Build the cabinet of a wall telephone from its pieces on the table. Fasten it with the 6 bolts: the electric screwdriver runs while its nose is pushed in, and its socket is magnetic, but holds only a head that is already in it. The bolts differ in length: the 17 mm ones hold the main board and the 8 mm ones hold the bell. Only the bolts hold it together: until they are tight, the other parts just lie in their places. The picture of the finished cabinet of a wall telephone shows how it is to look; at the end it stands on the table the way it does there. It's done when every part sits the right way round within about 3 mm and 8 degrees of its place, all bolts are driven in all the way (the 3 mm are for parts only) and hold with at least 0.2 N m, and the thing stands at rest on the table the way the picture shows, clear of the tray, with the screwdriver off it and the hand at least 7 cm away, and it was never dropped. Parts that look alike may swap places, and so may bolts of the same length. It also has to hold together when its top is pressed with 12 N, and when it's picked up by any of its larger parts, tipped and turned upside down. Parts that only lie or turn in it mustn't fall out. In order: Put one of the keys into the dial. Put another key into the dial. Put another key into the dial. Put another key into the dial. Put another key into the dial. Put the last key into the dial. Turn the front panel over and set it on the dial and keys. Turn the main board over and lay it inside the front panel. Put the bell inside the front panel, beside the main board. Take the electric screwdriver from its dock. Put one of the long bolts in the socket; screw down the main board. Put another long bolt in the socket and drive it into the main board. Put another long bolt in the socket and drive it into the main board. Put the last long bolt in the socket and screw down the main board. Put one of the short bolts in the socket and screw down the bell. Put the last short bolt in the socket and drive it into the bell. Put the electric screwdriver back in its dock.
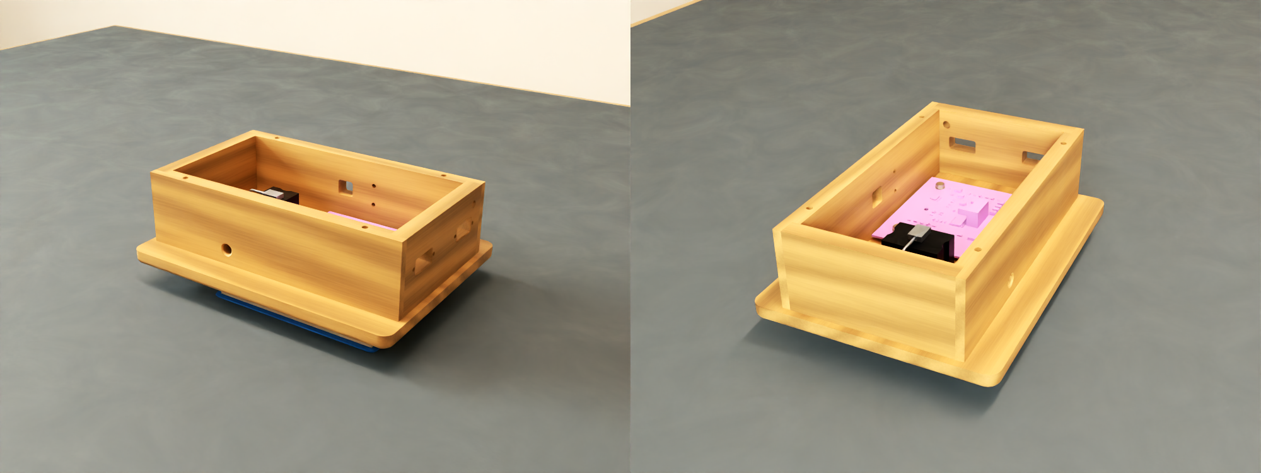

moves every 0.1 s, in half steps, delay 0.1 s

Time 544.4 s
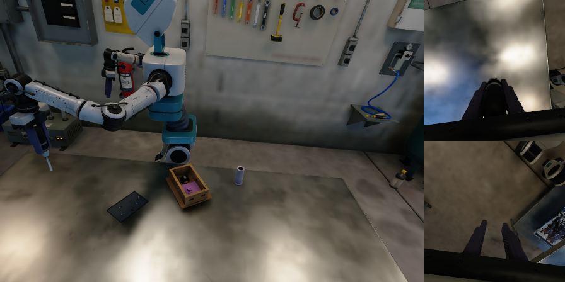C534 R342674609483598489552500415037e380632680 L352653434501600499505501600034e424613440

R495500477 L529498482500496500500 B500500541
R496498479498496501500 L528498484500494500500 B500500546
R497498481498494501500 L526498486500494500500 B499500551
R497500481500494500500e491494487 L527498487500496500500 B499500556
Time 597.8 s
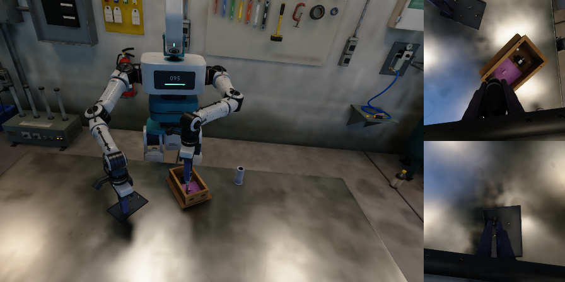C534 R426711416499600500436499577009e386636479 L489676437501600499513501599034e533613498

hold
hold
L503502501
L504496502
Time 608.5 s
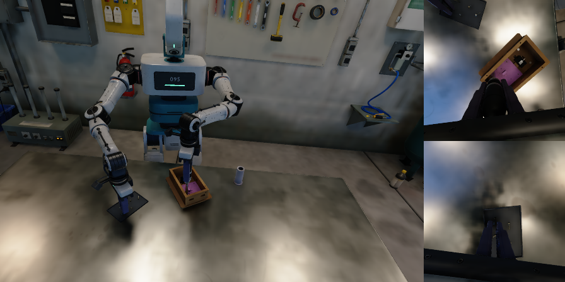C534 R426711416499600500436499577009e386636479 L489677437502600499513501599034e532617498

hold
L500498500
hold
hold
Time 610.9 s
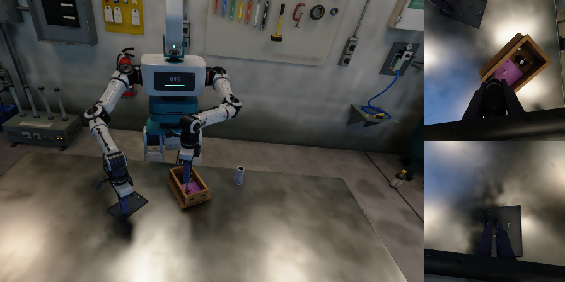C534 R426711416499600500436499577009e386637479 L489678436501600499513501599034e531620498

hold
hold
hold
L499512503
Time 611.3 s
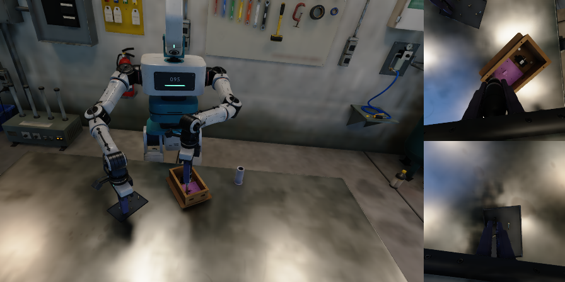C534 R426711416499600500436499577009e386637479 L489678436501600498513501599034e532621498

hold
hold
hold
hold
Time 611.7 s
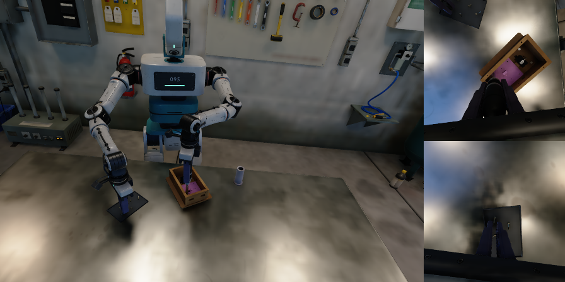C534 R426711416499600500436499577009e386637479 L489678437501600498513502599034e532621498

hold
hold
hold
hold
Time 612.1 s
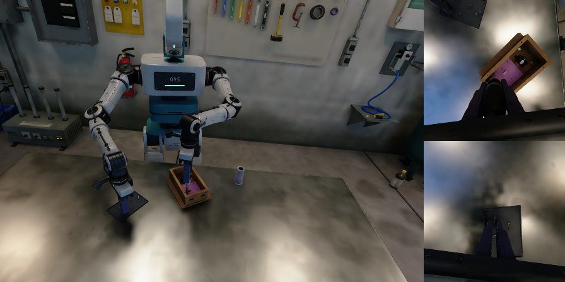C534 R426711416499600500436499577009e386637479 L489678437501600498513502599034e532621498

hold
hold
hold
hold
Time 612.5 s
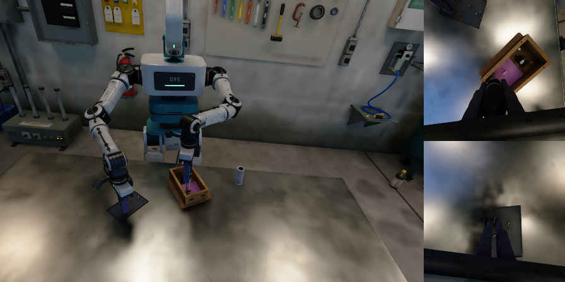C534 R426711416499600500436499577009e386637479 L489678437501600498513502599034e532621498

hold
hold
hold
hold
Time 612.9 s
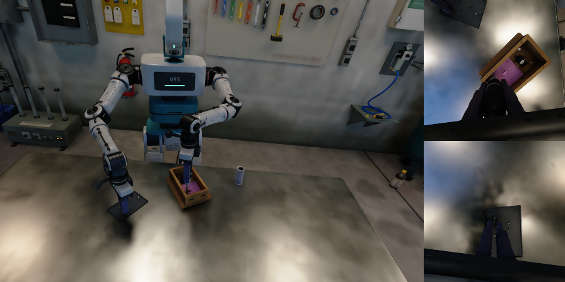C534 R426711416499600500436499577009e386637479 L489678437501600498513502599034e532621498

hold
hold
hold
L499504503
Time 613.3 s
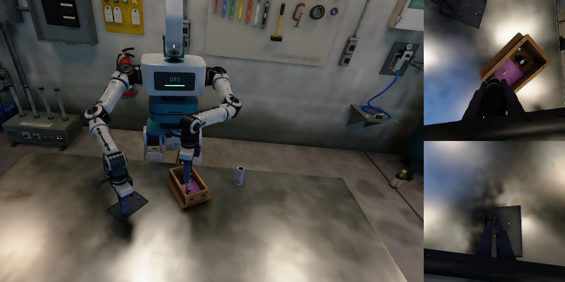C534 R426711416499600500436499577009e386637479 L489678437501600498513502599034e532621498

L498492504
L499490506
L500496504
L500496504
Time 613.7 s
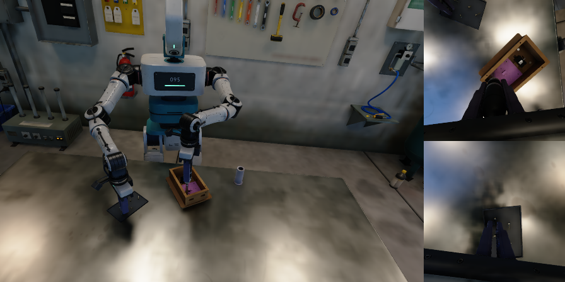C534 R426711416499600500436499577009e386637479 L489677437501600499513501599034e532620498

L498498504
L495500503
L494500499
L496500498
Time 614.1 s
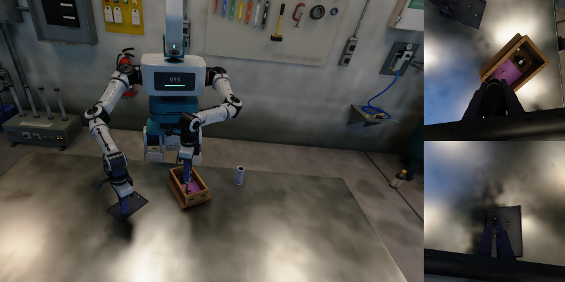C534 R426711416499600500436499577009e386637479 L489677437502600498513502599034e532620498

L498500497
L500500496
L503500498
L504498500
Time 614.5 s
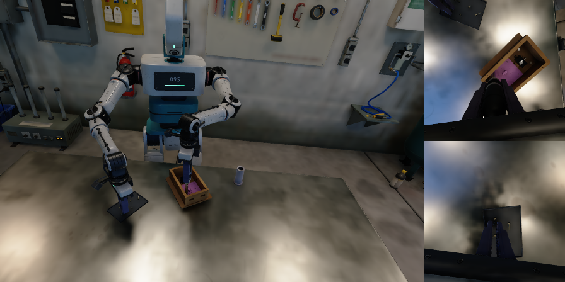C534 R426711416499600500436499577009e386637479 L489678436501600500513500599034e531620498

L505498504
L502498506
L498498508
L496496505
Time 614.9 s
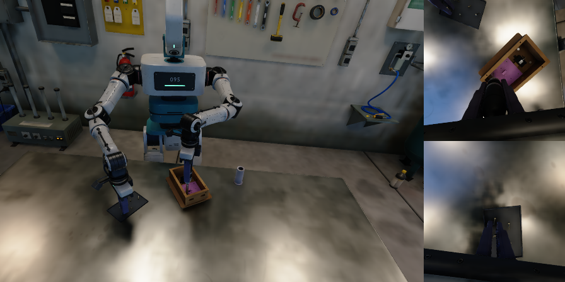C534 R426711416499600500436499577009e386637479 L489678437501600498513502599034e533621498

L494498502
L493498500
L493498497
L497498495
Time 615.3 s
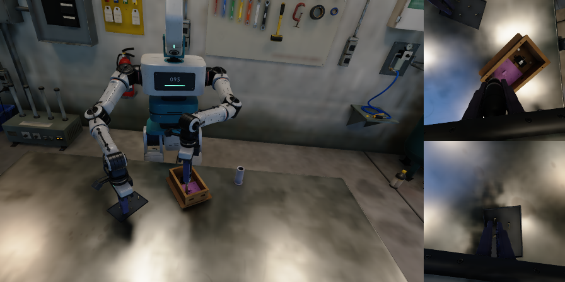C534 R426711416499600500436499577009e386637479 L489678437502600499513501599034e532620498

L500500493
L503498498
L502498503
L500498504
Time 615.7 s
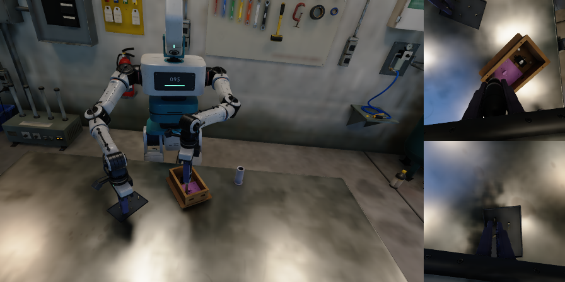C534 R426711416499600500436499577009e386637479 L489678436501600500513500599034e530620498

hold
hold
hold
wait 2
L500500500
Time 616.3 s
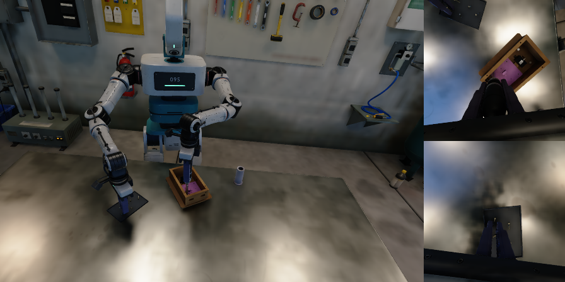C534 R426711416499600500436499577009e386637479 L489678437501600499513501599034e532620498

L500504500
L498508501
L498510501
hold
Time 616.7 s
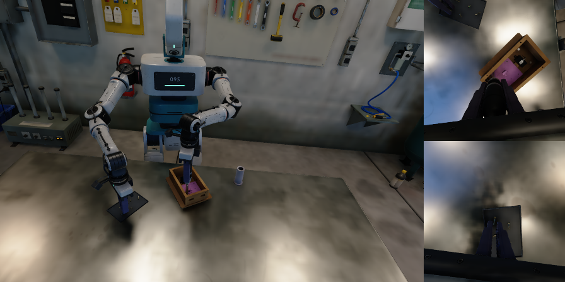C534 R426711416499600500436499577009e386637479 L489678437501600499513501599034e532621498

L501510502
hold
hold
hold
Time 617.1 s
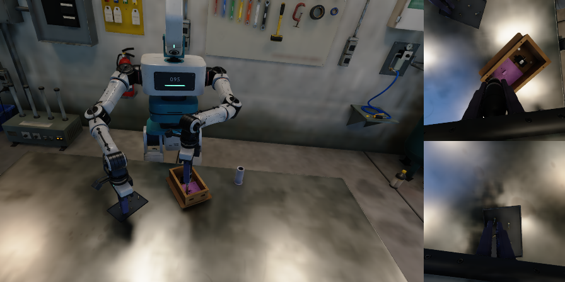C534 R426711416499600500436499577009e386637479 L489678437501600498513501599034e532621498

hold
hold
L498510501e495520503
hold
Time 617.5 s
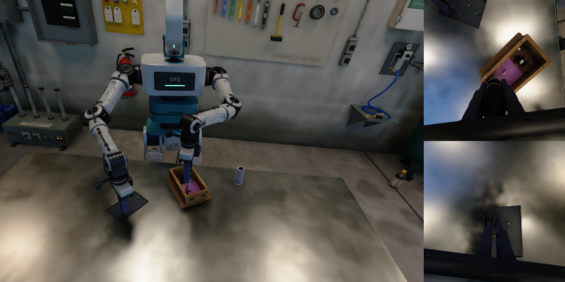C534 R426711416499600500436499577009e386637479 L489678437501600498513501599034e532621498

hold
L499510503
hold
hold
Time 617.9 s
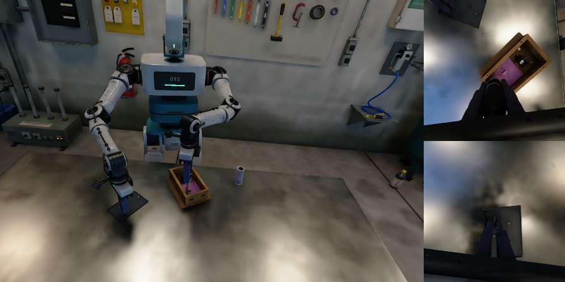C534 R426711416499600500436499577009e386637479 L489679437502600498513501599034e531623498

L498512501
hold
hold
hold
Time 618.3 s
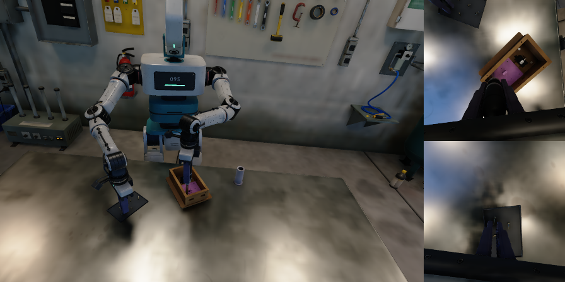C534 R426711416499600500436499577009e386637479 L489679437502600499513501599034e531623498

hold
L499512503
hold
hold
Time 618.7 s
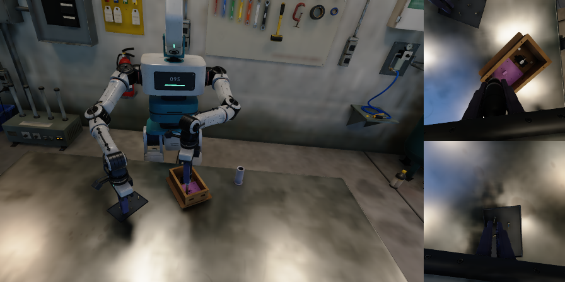C534 R426711416499600500436499577009e386637479 L489679437502600498513501599034e531623498

hold
hold
hold
hold
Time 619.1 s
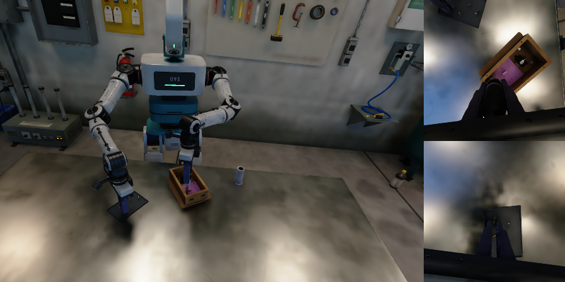C534 R426711416499600500436499577009e386637479 L489679437502600498513501599034e531623498

hold
hold
hold
hold
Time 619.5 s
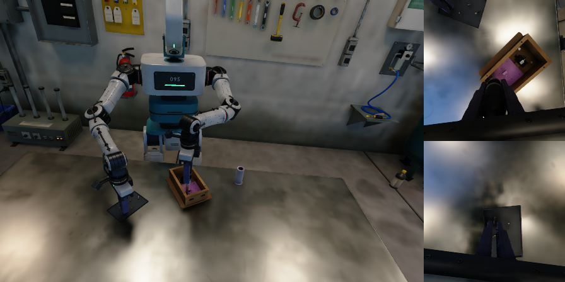C534 R426711416499600500436499577009e386637479 L489679437502600498513501599034e531623498

L498512501
hold
hold
L499510503
